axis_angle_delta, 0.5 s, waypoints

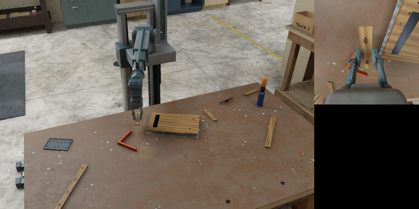R 651 -250 90, 0 -2 -100, 30 95 -2, 28. Base. Camera 2113 -634 1209, -78 27 -56, 34 94 -2

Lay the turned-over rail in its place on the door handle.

position: 0.1 9.2 -1.2; rotation: 0.02 -0.03 -1.00 11.0; gripper: 1.8
